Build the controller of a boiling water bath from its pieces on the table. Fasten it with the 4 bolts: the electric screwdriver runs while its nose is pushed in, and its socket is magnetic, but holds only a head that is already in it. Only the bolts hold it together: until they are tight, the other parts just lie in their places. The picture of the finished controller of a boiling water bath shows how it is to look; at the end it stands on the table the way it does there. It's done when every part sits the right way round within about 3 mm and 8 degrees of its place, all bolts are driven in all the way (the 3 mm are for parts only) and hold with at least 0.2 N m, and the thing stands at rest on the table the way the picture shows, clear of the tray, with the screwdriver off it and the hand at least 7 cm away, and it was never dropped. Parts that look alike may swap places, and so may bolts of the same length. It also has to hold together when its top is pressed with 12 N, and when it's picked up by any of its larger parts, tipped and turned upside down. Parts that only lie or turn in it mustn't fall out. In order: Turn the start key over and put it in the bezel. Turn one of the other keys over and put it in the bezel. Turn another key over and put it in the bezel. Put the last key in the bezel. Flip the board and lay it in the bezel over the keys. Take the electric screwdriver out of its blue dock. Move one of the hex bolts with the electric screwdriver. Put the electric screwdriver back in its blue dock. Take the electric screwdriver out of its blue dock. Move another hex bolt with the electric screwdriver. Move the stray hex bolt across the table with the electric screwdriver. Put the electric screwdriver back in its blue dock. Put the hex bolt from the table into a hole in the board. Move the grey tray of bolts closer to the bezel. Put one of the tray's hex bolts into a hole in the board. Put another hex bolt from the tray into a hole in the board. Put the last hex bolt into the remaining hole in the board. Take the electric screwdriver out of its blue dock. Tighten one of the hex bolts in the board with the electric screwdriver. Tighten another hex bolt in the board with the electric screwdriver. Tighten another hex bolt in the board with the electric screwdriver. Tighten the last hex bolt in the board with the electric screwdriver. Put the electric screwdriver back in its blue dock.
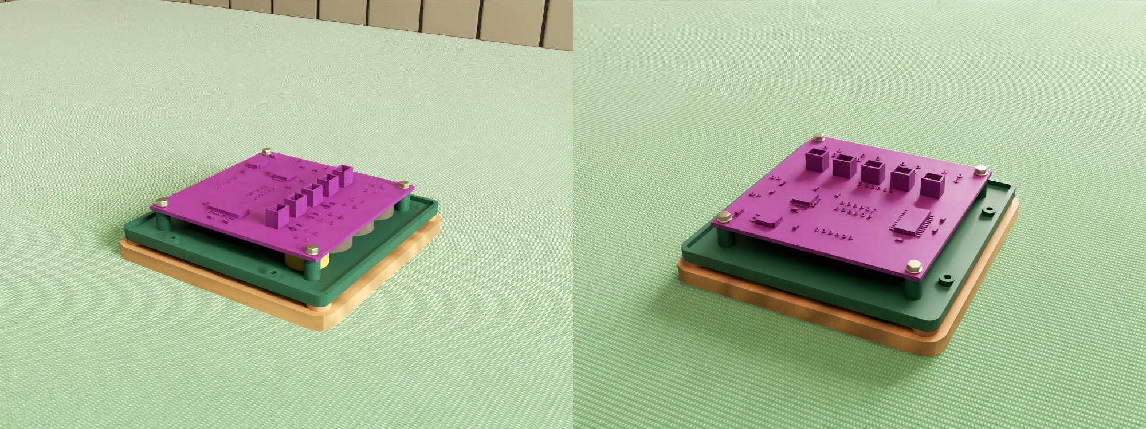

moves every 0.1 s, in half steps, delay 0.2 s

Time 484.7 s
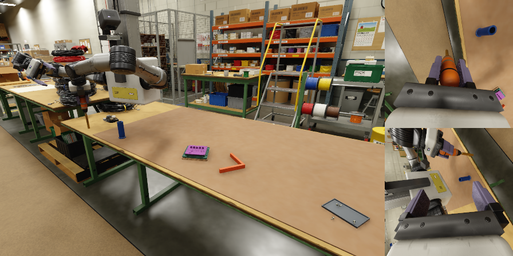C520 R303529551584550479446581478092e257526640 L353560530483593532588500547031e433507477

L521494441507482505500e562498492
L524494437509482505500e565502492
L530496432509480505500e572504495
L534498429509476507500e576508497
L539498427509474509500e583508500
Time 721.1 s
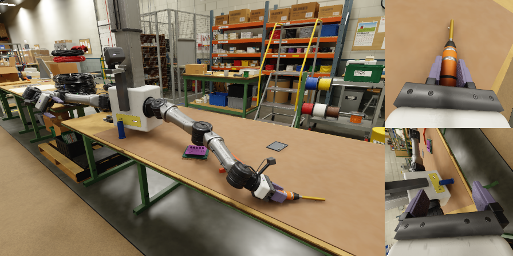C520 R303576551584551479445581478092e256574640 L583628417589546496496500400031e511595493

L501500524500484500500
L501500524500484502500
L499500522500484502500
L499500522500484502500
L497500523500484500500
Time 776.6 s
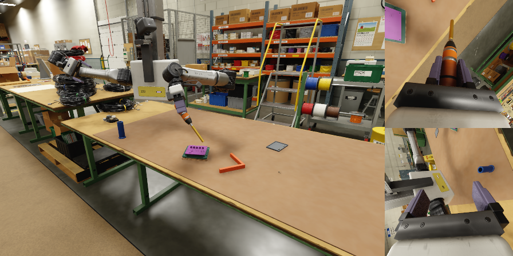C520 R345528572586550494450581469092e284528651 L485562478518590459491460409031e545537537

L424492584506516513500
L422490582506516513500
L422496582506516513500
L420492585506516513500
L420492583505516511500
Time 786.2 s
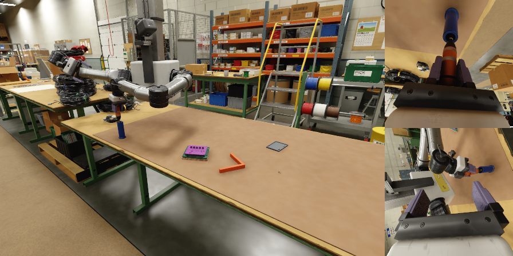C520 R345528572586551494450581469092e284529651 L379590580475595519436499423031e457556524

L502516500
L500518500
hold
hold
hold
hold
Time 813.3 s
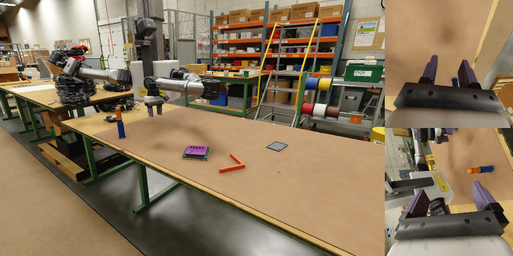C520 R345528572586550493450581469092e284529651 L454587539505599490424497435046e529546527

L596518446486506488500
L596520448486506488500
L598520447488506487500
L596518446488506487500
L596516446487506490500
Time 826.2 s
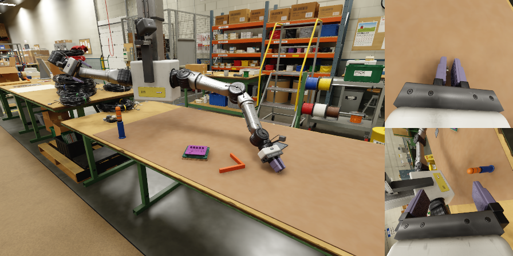C520 R345528572586550494450581469092e284529651 L599628460537558427411500455014e566559562

L498508500
hold
hold
hold
hold
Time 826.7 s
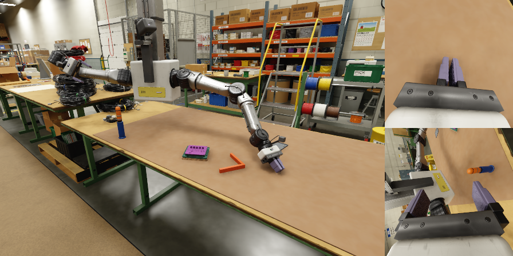C520 R345528572586550494450581469092e284529651 L599629460537557427411500455006e566559561

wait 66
L500492502
L500472502
L498448502
L494430503
L479438507507498505500
L460462515517498510500
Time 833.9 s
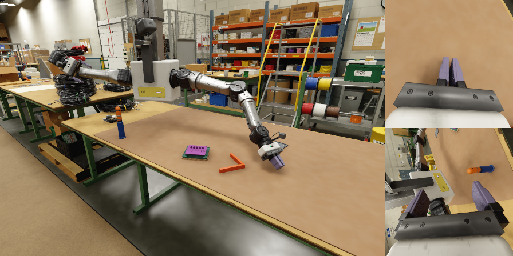C520 R345528572586550494450581469092e284529651 L598621460537558427411501455006e570554565

L440484524526498515500
L429498529530498516500
L423504532532498518500
L423504532532496518500
L423504532532496518500
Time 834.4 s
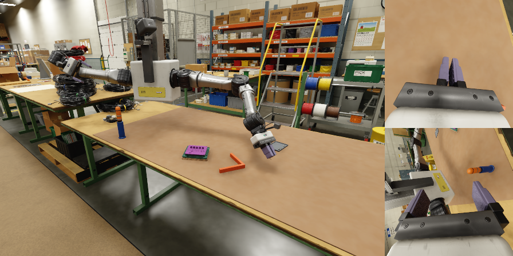C520 R345528572586550494450581469092e284529651 L584614466531575441412500453006e572548569

L422504534532498518500
L422504534532498518500
L423504532532496518500
L421504532532496518500
L419504532532496518500e485498474
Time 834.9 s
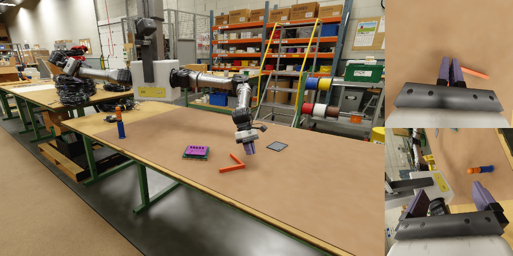C520 R345528572586550494450581469092e284529651 L563614475518593467413500451006e571548566

L421504532532496518500
L419502532533496520500
L421504532531496520500
L422502534531496518500
L422502534532496518500e480502470
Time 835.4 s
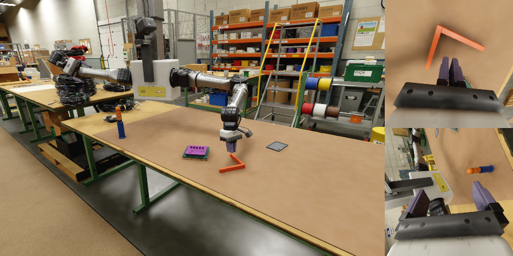C520 R345528572586550494450581469092e284528651 L542615484501600496415499448006e567549560

L421502530533496520500
L427500527531496518500
L435504526529496519500
L452512520520498514500
L475520511
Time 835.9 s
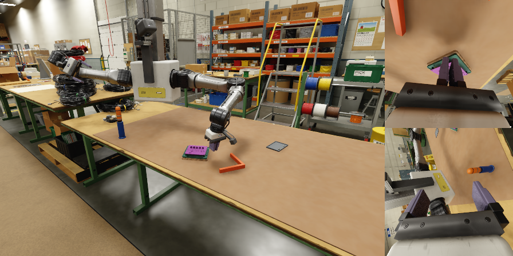C520 R345528572586550494450581469092e284529651 L521615492484596524416500445006e561551552

L491518505
L496508500
hold
L500500500
hold
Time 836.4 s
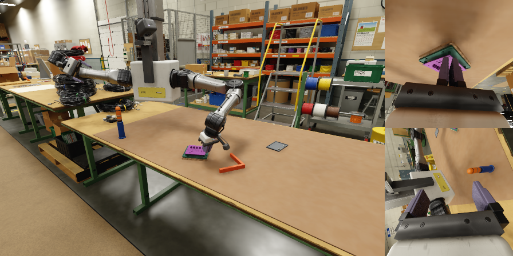C520 R345528572586550494450581469092e284529651 L516619495479593530417499445006e560552551

hold
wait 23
L500502500
L500510500
L500520500
L498526500
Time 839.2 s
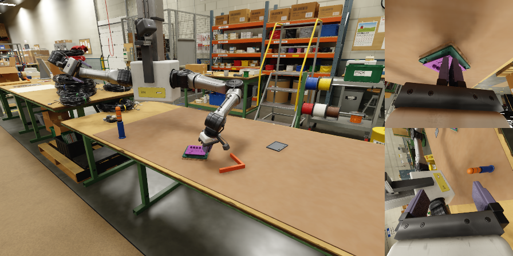C520 R345528572586550494450581469092e284529651 L516619495479593530417499445006e560553551

L498524498
L500514498
hold
hold
hold
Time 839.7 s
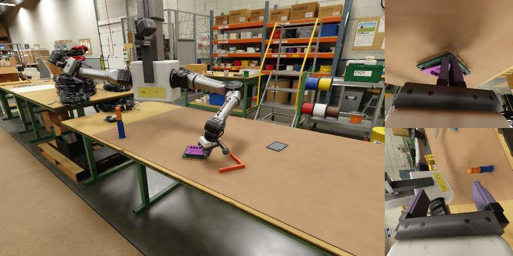C520 R345528572586550494450581469092e284529651 L516624494479593530417499445006e559554550

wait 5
L498502502
hold
L500504500
hold
hold
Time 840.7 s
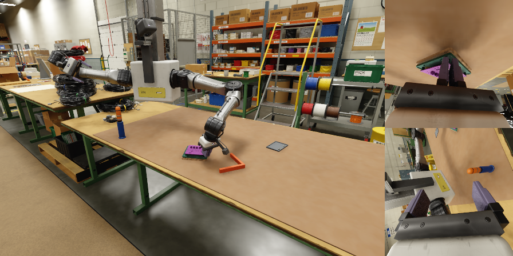C520 R345528572586550494450581469092e284529651 L516625495479593530417499445006e559554550

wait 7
L500502500
L498504500
hold
L500502500
hold
L500502500
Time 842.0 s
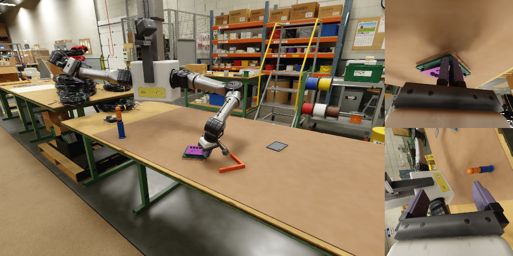C520 R345528572586550494450581469092e284529651 L515625495479593530417499445006e559555550

hold
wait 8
L500502500
L500504500
L500504500
hold
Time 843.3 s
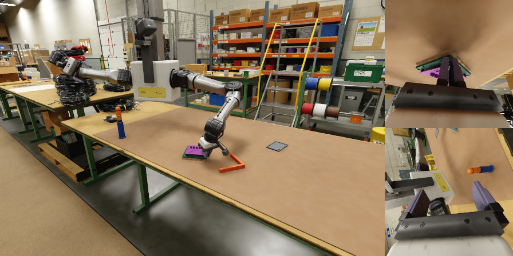C520 R345528572586550494450581469092e284529651 L515626494479593530417499445006e559555550

L500502500
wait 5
L500500500500500500514
L500500500500500500506
hold
hold
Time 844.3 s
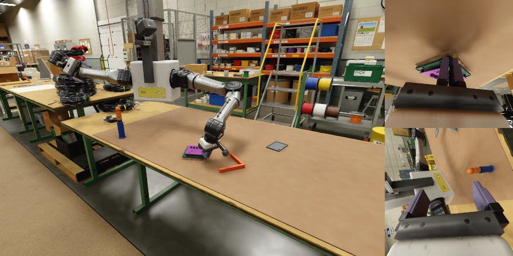C520 R345528572586550494450581469092e284529651 L515626494479593530417499445007e558555550

hold
hold
hold
hold
hold
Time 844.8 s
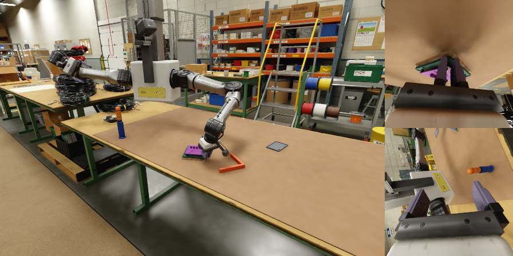C520 R345528572586550494450581469092e284529651 L515626494479593530417499445012e558555550

hold
hold
hold
hold
hold
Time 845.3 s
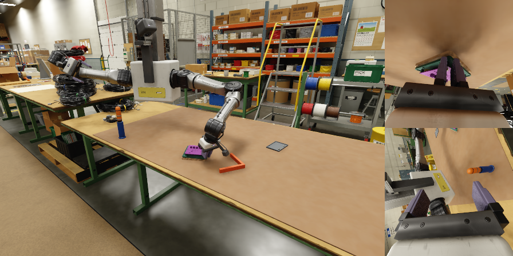C520 R345528572586550494450581469092e284529651 L515626494479593530417499445012e558555550

hold
hold
hold
hold
hold
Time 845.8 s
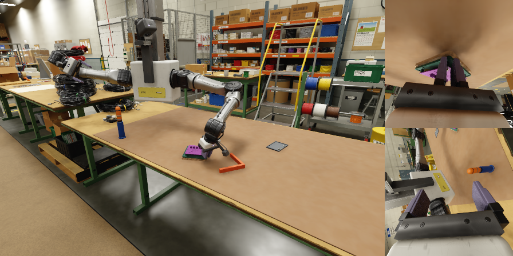C520 R345528572586550494450581469092e284529651 L515626494479593530417499445012e558555550

hold
hold
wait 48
L500486502
L500464502
L510452503500494500500
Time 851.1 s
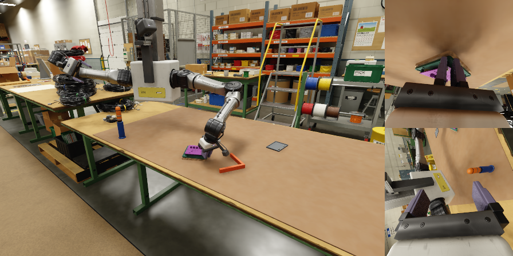C520 R345528572586551494450581469092e284529651 L515624495479593530417499445012e559555550

L527450509500488498500
L549464518498480496500
L568484526495470495500
L578498529495464495500
L580502530495462495500
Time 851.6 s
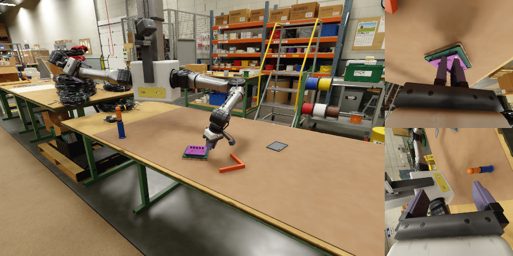C520 R345528572586550494450581469092e284529651 L527615499477595523429500430012e567550559

L582502528495464495500
L584500530495464493500
L584500530495464493500
L584500530497464492500
L584500530497464492500
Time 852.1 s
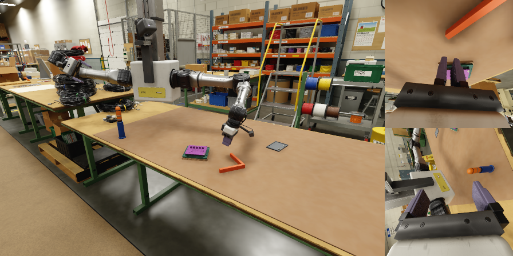C520 R345528572586550493450581469092e284529651 L548615506477597512454500411012e576545577

L582500528499464492500e516492550
Re500498500 L582500530499462492500
L584500530499462492500e512492545
Re500496502 L586500530499464492500
L584502530499464492503e509498539
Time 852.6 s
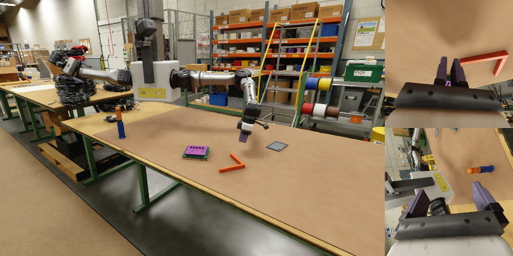C520 R345528572586551493450581469092e284530651 L571615515481598503488500401012e580541590

L582498530499464492500
L578502531501466492517
L572500527501470492500
L563500522501472494529
L559498523501474494500
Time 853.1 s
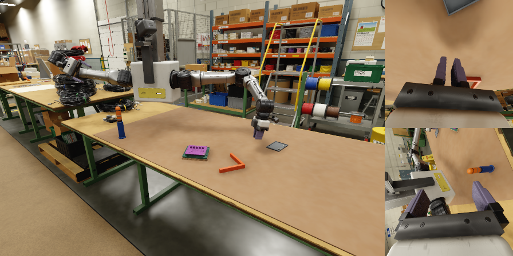C520 R345528572586550494450581469092e284530651 L594615523489599497523500403028e582540598

L559500523503474494525
L559502523503474496500
L559502521503476496521
L559500521501476494500
L559500521501474494519
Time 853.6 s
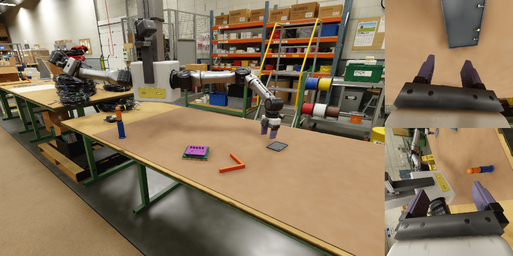C520 R345528572586550494450581469092e284530651 L611615530494600498545501411071e582539600

L559500523503474494500
L557502521503476494514
L551508518501478496500
L544516515501482496500
L530526510502488498500
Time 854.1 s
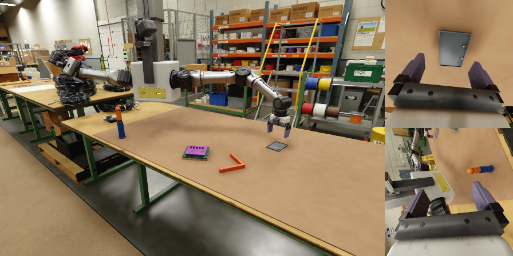C520 R345528572586550494450581469092e284530651 L625616535498600499563500423094e582540598

L511532505
L500524500
hold
hold
hold
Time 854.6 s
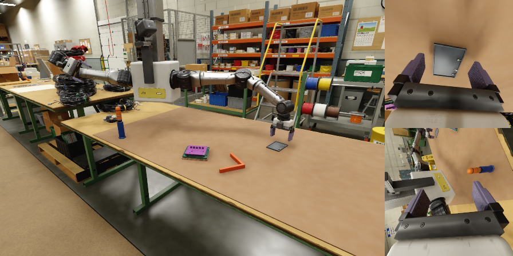C520 R345528572586551494450581469092e284530651 L628622536499600500567500426094e581542594

hold
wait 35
L493508493
L484518484
L475528475500500498500
L470534471
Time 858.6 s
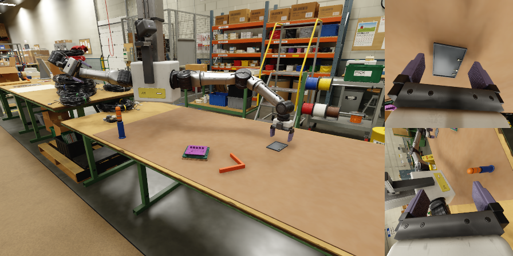C520 R345528572586550494450581469092e284530651 L627624534499600500567500426094e581543593

L473534475
L482532484500498500500
L491524493
L498516498
L502508500
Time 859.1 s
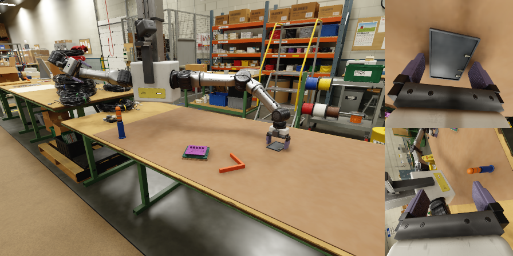C520 R345528572586551494450581469092e284530651 L621632529500600500568500427094e579545587

hold
hold
L500504500500500500460
L500504500500500500460
L500504500500502500460
hold
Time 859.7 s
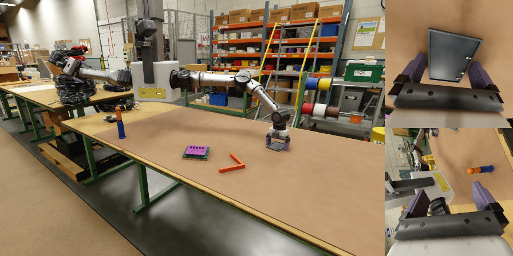C520 R345528572586550494450581469092e284530651 L621633529500600500568500427094e579546586

L498504500500500500460
L498504500500500500460
L498504500500500500490
L498504500500500500490
L498504500500500500490
hold
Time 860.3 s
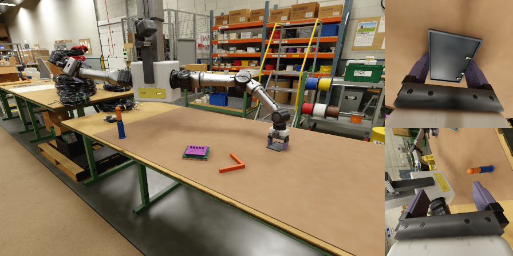C520 R345528572586550494450581469092e284530651 L621633529500600500568500426078e579546586

hold
hold
hold
hold
hold
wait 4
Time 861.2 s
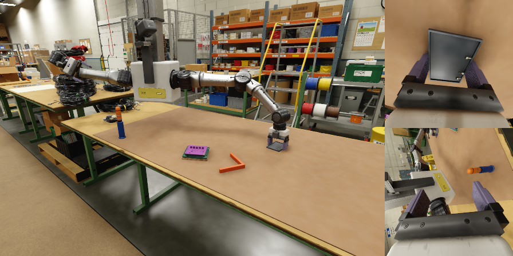C520 R345528572586550494450581469092e284530651 L621633529500600500568500426078e579546586

hold
hold
hold
hold
hold
hold
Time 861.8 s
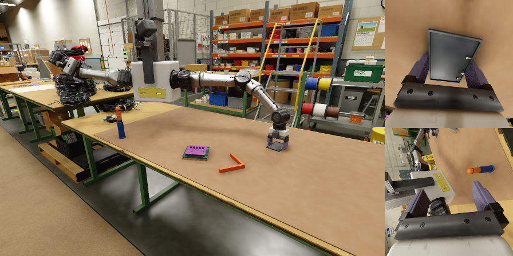C520 R345528572586550494450581469092e284530651 L621633529500600500567500426078e579546586

hold
hold
hold
hold
hold
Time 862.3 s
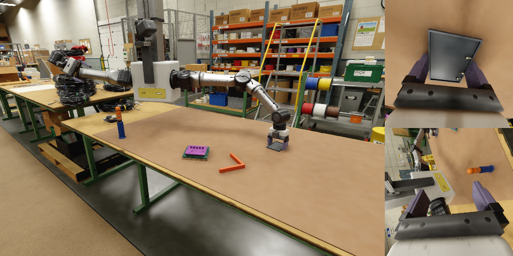C520 R345528572586550494450581469092e284530651 L621633529500600500567500426078e579546586

hold
hold
hold
hold
hold
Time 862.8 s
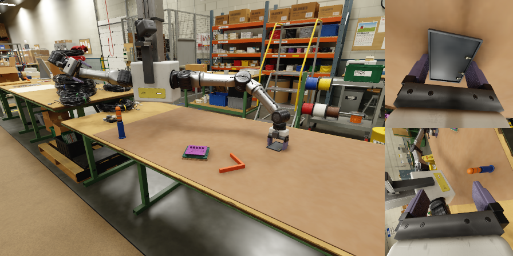C520 R345528572586550494450581469092e284530651 L621633529500600500568500426078e579546586

hold
hold
hold
hold
hold
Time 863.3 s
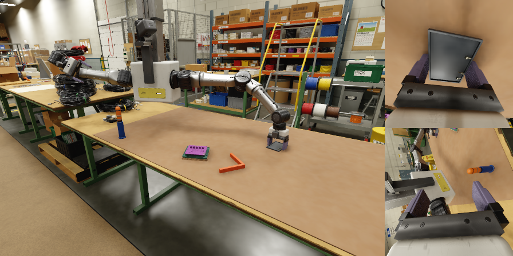C520 R345528572586550494450581469092e284530651 L621633529500600500567500426078e579546587

hold
hold
hold
hold
hold
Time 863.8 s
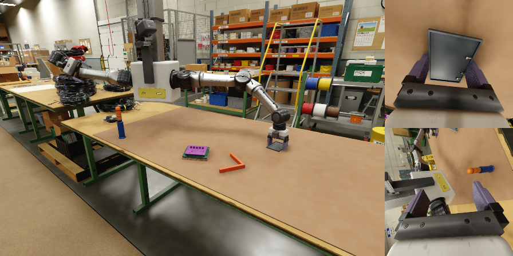C520 R345528572586550494450581469092e284530651 L621633529500600500567500426078e579546586

hold
hold
hold
hold
hold
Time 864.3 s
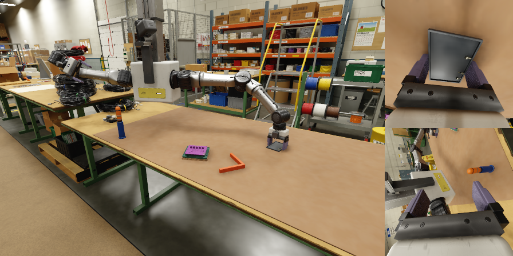C520 R345528572586550494450581469092e284530651 L621633529500600499567500426078e579546586

hold
hold
hold
hold
hold
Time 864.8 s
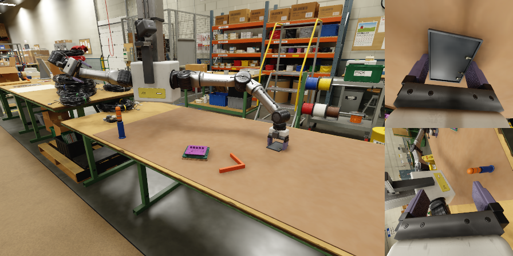C520 R345528572586550494450581469092e284530651 L621633529500600500567500426078e579546586

L500498502
L500478500
L496456500
L490428499
L476426499500498500500e511480553
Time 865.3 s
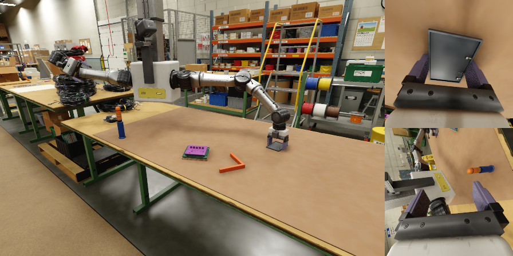C520 R344528572586551494450581469092e284530651 L620631529500600500567500426078e580544589

Re500496502 L452450502500496500500
L430476503498494500500e507486543
L420490504498494500500
L420496506500496502500
L424492505500496502500
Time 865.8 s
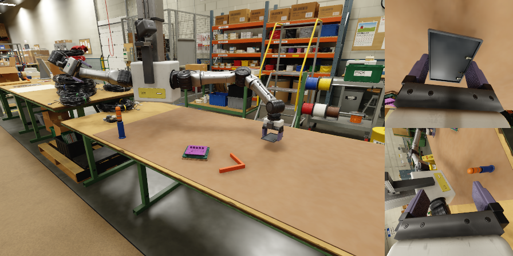C520 R344529572586551494450581469092e284530651 L605619530500600499570499429078e582539601

L424492501500496500500
L422494504500496500500e502496514
L418496506500494502500
L420494506500494502500
L424494505500496500500
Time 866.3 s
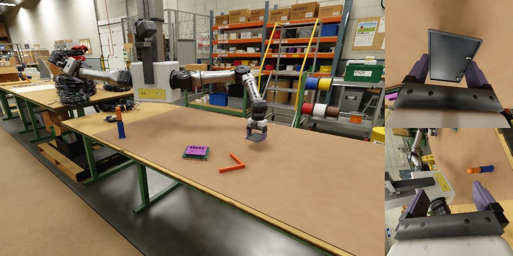C520 R345528572586551494450581469092e284529651 L583619532500600499574500432078e582537606

L424496503500496500500
L428504505500496502500
L446512503500496502500
L466522502500498500500
L484528500
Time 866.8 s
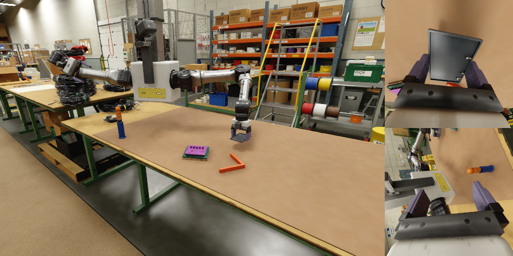C520 R344528572586551494450581469092e284529651 L565620533499600499576500435078e582536604

L496528499
L502526498
L502524500
L502516500
L502510498
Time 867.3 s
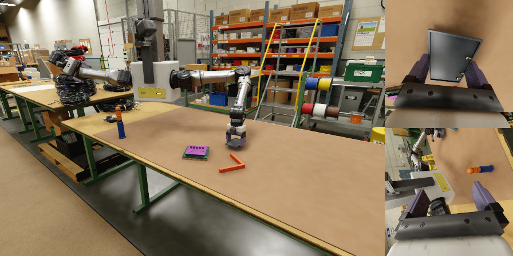C520 R345528572586551494450581469092e284529651 L561629533499600499576500436078e582538599

L502506498
L502502500
hold
hold
hold
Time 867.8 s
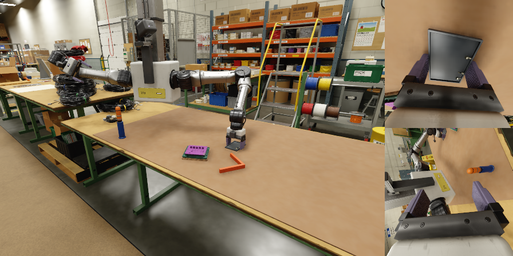C520 R345528572586551494450581469092e284529651 L561633533499600499576500436078e582539597

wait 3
L500500500500500500516
hold
hold
L500500500
hold
hold
